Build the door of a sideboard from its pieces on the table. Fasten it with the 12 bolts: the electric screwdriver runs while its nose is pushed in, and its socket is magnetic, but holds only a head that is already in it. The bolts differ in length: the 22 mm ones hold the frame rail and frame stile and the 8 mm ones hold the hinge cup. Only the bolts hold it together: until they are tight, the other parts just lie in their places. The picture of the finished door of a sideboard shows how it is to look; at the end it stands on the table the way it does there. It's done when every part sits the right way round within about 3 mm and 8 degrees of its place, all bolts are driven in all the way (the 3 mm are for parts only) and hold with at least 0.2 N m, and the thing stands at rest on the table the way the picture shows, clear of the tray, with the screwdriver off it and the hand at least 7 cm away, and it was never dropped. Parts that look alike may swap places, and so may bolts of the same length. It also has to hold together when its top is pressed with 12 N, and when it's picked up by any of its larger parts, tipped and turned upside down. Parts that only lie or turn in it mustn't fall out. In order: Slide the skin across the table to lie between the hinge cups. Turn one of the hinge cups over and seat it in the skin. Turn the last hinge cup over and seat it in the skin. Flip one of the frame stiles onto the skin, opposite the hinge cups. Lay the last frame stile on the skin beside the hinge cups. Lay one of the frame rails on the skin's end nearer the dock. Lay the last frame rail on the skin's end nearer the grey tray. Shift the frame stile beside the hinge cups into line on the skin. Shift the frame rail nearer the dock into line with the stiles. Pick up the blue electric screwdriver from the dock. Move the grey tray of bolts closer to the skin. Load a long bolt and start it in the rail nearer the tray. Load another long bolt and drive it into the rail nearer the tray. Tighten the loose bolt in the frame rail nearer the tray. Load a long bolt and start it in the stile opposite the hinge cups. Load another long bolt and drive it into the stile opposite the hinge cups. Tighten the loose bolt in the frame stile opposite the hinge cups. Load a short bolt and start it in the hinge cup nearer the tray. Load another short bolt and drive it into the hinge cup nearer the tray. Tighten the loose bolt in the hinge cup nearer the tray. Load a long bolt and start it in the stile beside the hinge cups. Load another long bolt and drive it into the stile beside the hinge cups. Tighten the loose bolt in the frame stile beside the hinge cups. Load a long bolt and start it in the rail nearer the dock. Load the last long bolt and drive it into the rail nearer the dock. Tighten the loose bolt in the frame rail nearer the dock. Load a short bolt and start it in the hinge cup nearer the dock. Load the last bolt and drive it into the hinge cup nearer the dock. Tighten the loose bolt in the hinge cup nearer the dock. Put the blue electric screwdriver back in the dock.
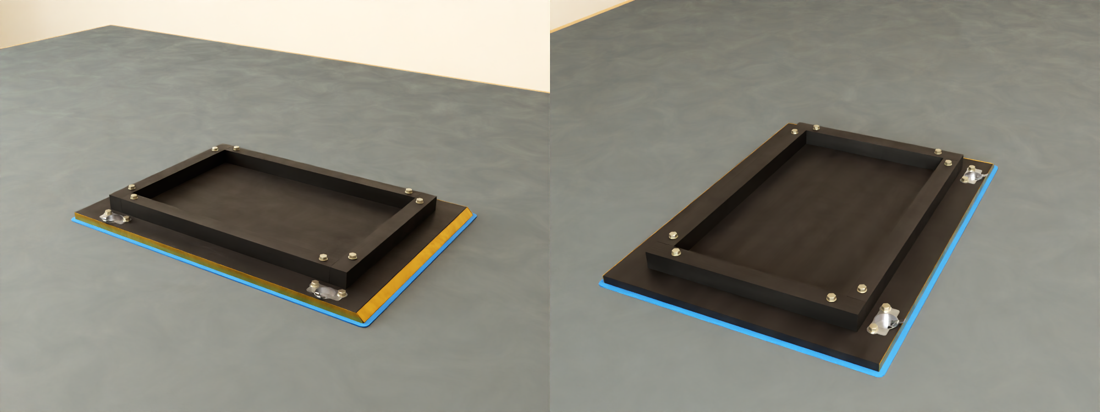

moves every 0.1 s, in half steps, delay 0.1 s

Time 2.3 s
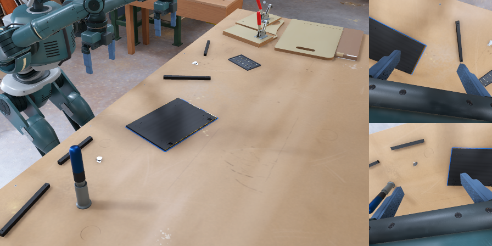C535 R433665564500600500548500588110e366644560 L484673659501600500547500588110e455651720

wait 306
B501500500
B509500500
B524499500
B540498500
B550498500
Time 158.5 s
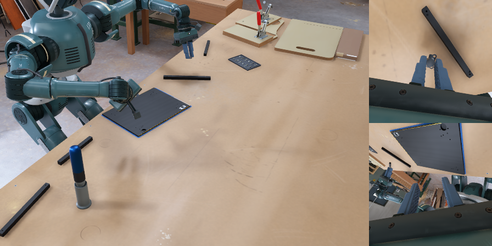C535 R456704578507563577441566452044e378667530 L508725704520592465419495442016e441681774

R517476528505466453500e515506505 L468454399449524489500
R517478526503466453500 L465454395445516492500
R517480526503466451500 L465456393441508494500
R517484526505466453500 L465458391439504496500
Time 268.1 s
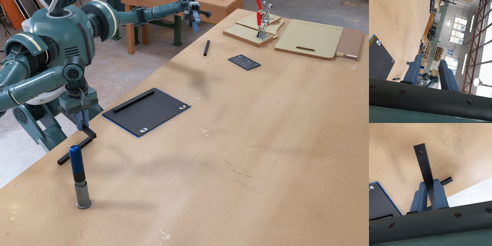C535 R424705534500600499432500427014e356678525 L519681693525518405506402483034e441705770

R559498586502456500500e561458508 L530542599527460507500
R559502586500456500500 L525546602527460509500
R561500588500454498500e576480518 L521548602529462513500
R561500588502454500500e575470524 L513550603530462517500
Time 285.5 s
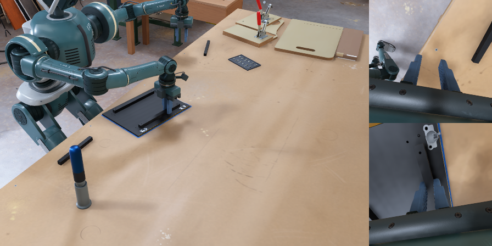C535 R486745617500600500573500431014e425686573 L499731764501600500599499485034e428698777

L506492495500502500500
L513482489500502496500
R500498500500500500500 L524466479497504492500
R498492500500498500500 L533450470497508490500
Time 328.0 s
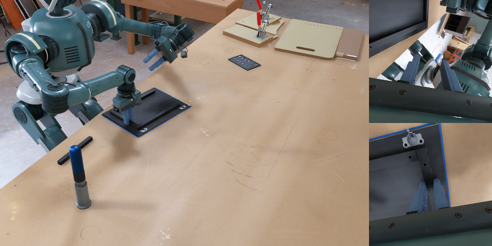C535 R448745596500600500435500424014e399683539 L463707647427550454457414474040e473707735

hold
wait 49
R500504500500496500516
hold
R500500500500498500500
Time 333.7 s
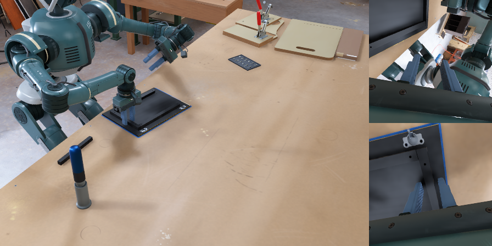C535 R448743596500600500434500425030e399682539 L463707647427550454457414474040e473707735

R495452492500494500500
R490450481500482500500
R485454469500470500500
R480462458500458500504
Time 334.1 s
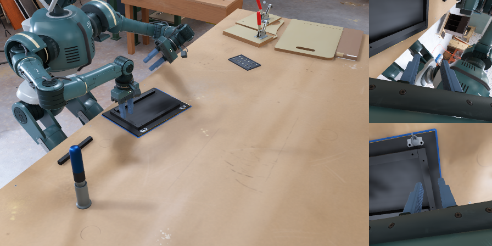C535 R446732592500600500444500417030e395677537 L463707647426550454457413474040e473707735

R475472448500448500500
R472480443500442500500
R472486443500442500500e443490476
R470490443498440500500
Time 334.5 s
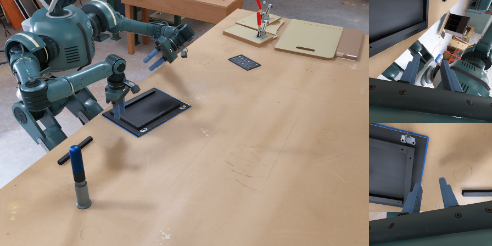C535 R441727580501600501482501402034e383675531 L463707647427550454457414474040e474707735

R470496443498440502500
R470500441500440502500
R470504441500440500500
R470508443500440500500
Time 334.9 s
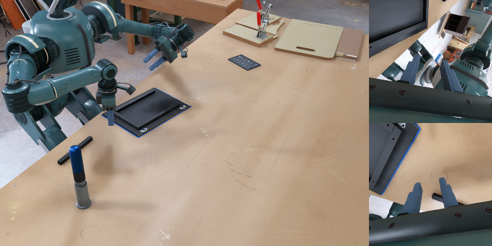C535 R434727567500600500526500404034e370676527 L463707647427550454457413474040e474708735

R472512443500440500500
R472518441500440500500
R472522441500442500500e447504493
R472524445500444500500
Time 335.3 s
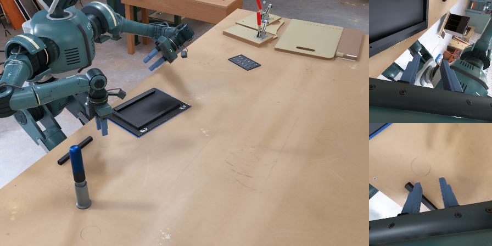C535 R428731555500600501565501424034e358679525 L463707647426550454457413474040e474707735

R477524450498448500500
R480522460498458500500
R487512471500470500500
R492506483500482500500
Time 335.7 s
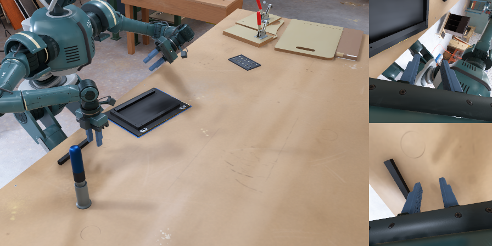C535 R423735546500600500585500448034e351679525 L463707647426550454457413474040e473706735

R497502492
hold
R500500500
hold
hold
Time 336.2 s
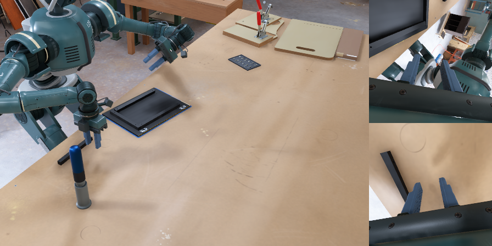C535 R423735545500600500587500451034e350680525 L463707647427550454457414474040e473706735

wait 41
R497500506
R492500517
R483500532
R473502549
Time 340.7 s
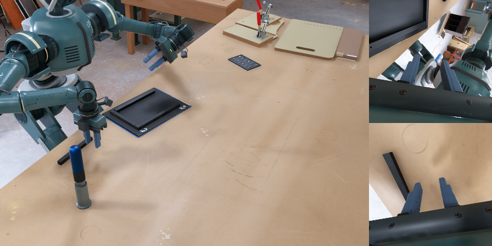C535 R422735547500600500587500451034e350680525 L463707647427550454457414474040e473706735

R466508564
R463518570
R468530562
R476540545
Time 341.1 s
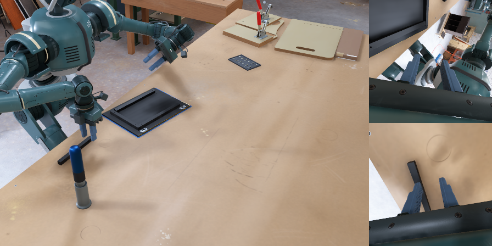C535 R415738561500600500587500451034e349681525 L463707647426550454457413474040e473706735

R487540526
R493534511
R498524502
R500516500
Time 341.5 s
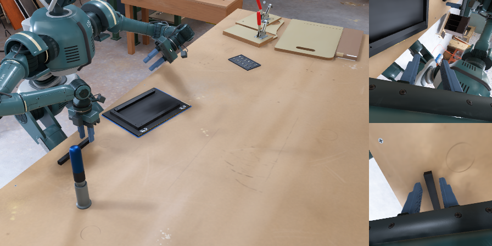C535 R412746566500600500587500451034e349684525 L463707647427550454457414474040e473706735

R500508500
hold
hold
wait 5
R500500500500498500466
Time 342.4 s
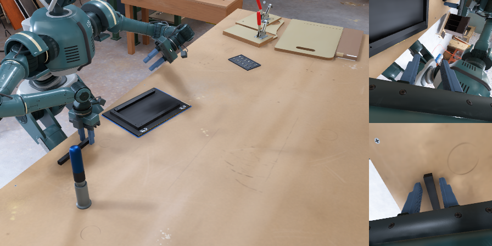C535 R412747566500600500587500451034e349684525 L463707647427550454457414474040e473706735

hold
hold
hold
hold
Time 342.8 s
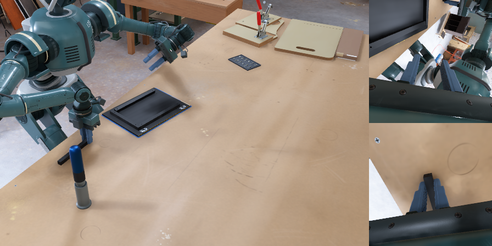C535 R412747566500600500587500451015e349684525 L463707647427550454457414474040e473706735

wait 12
R500498500 L502500498
R500492502 L504498496
R502482502 L505496493502498498500
R504468502 L511492489506496495500
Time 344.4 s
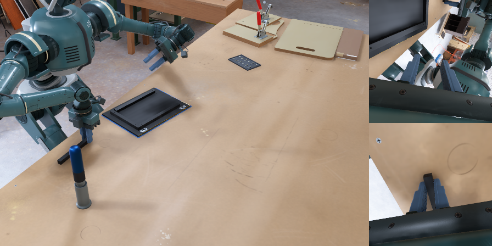C535 R412745566500600500587500451015e349684525 L464707646427551454457414473040e474706734

R511456505500496496500 L514488484507496493500
R525450509501490492500 L518486482507494491500
R544448518503484486500e526480499 L520486480507494489500
R565450528504478479500 L520486478507494489500
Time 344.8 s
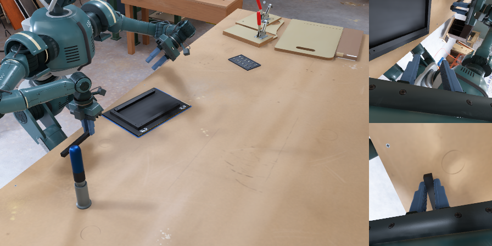C535 R417735568506600501590495457015e352680525 L468704642432558454453418467040e477703730

R580454534504474476500 L520486476507494491500
R586458537505470473500 L522488478509494491500
R589458541505468469500 L522488478509492489500
R585462548505468467500 L522490476509492487500
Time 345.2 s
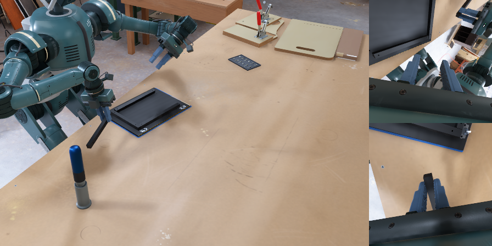C535 R436725576524597508595478477015e363679526 L472701637439565455449424460040e480699724

R584464554505466467500e543496508 L524492475509492489500
R579466562506462465500 L524494475509492489500e513484469
R574468571506462463500e539506508 L524496475509494489500
R568474577506460461500 L524498475509494489500e513490469
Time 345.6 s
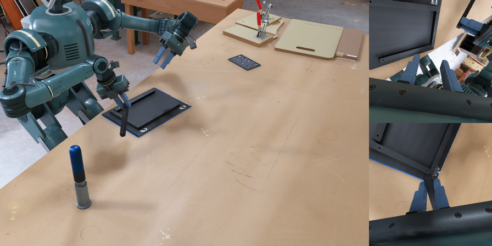C535 R452718589544587521589455501015e373680528 L477700632447573457445432452040e482695718

R563474584506458459500e539512512 L524494475509492487500
R550484591508458461500 L524504475509492489500
R540484594508458461500 L525500473509492487500
R528496600506460461500 L523506473509492487500
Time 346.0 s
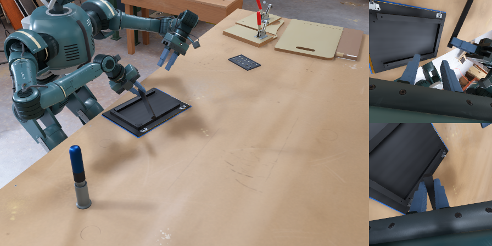C535 R464714608557571541568431524015e382684531 L483700627456580460442440444040e484691711

R518498599506462461500 L524504475509494489500
R511502591507464467500 L522506480509494491500
R508502576505470473500e530526517 L518504482507494491500
R506502554504480479500 L513504487503496494500
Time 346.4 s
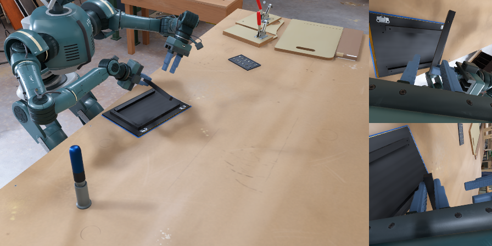C535 R467714627560554559542416535015e390691535 L487701622464586463441448438040e485688706

R501500532503488488500 L507502493502498496500
R500500516501494494500
hold
L500500500
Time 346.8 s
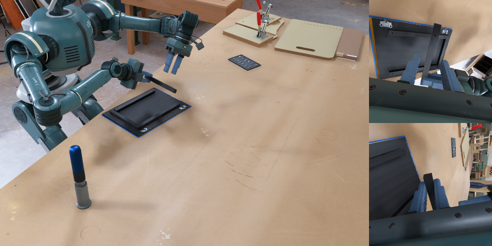C535 R468714632560550563534413536015e392693537 L488701621466587464440450437040e485688704

R500500498
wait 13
L500504498
L496510496
L491520493
